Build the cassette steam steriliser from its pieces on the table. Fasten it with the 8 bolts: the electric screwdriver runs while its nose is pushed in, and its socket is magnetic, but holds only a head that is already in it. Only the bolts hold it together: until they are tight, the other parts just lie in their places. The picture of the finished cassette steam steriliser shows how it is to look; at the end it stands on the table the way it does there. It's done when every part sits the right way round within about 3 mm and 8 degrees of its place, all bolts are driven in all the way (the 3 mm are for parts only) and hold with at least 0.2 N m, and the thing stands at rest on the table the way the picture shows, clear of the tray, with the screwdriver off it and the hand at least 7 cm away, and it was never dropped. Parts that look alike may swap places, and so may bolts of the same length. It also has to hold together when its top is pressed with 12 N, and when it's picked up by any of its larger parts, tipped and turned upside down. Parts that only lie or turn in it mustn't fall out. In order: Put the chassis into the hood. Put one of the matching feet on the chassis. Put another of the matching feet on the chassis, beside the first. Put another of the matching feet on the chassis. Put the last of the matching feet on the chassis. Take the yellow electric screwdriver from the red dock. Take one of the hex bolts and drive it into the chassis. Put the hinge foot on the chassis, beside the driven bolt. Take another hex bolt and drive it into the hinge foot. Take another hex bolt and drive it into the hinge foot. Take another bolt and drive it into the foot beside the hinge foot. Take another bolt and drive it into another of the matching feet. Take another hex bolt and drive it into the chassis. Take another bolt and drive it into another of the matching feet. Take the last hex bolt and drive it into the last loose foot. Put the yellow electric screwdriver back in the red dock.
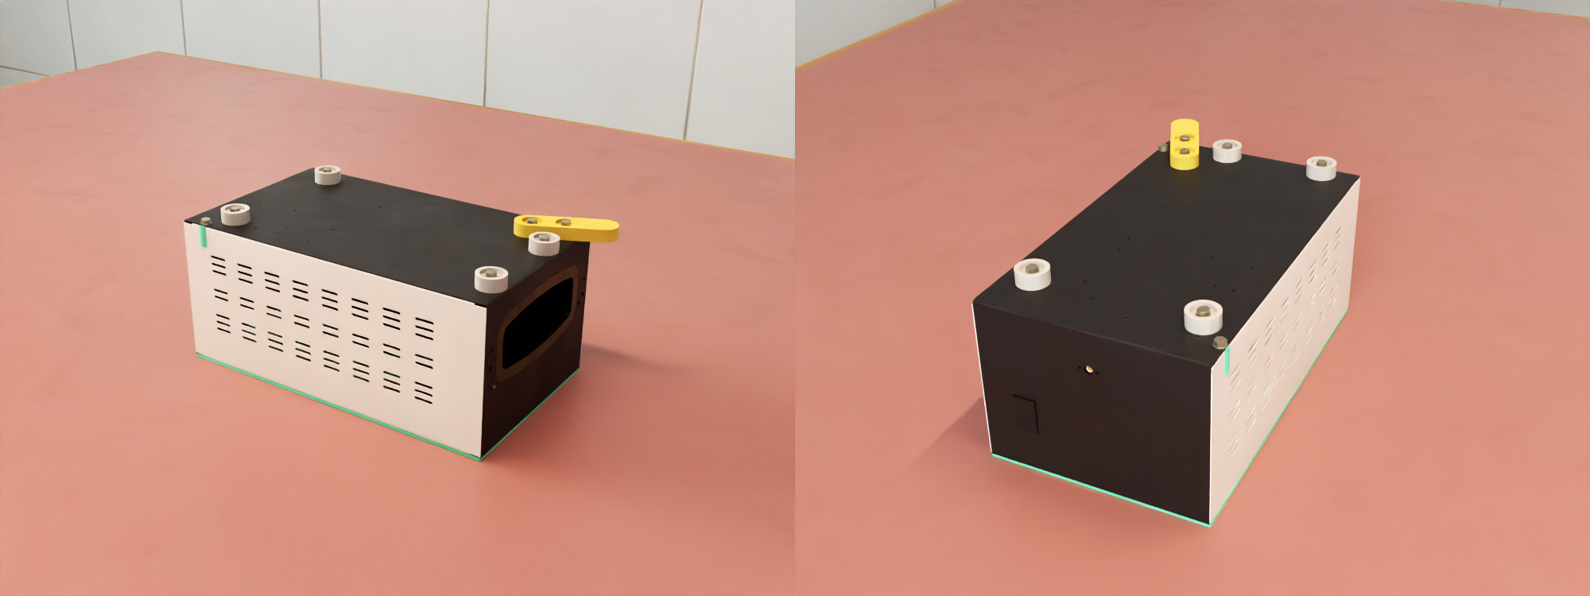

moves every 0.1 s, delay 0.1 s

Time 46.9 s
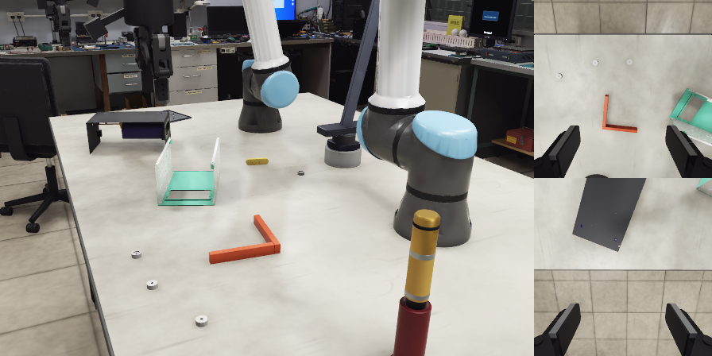C521 R368540591501600501542501409085 L454544454500600500458500591086

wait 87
R500500500500500500487
R502502500502500500500
R505506500505501501500
R510512499509502502500
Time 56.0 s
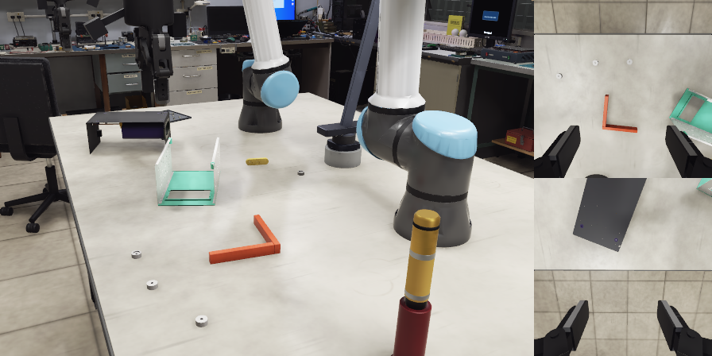C521 R368540591501600501542501409071 L454544454500600500458500591086

R514518499513503504500
R519524499518505505500
R523529498522506506500
R526532498525506506500
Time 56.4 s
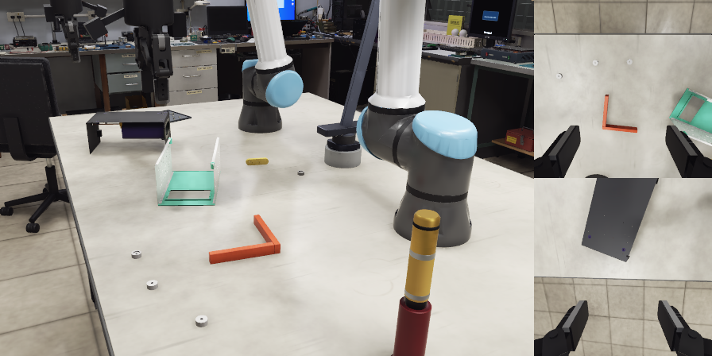C521 R374548591496598520537520410072 L454544454500600500458500591086

R527533498526506506500
R528533498526506507500
R530534498526506507500
R529532497526506506500
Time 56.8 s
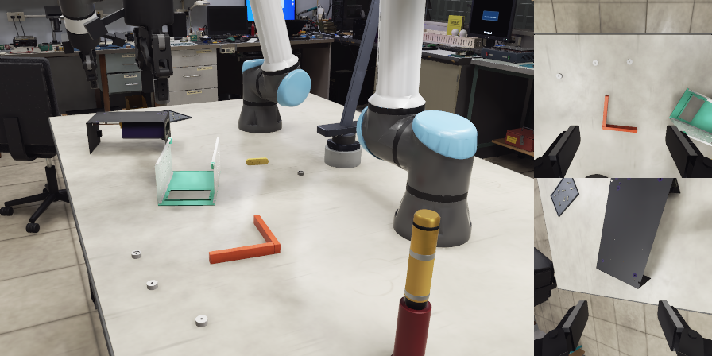C521 R386562590491583555526555421072 L454544454500600500458500591086

R528532497526506506500
R527533498526506506500
R527532498526506506500
R525531499524506505500
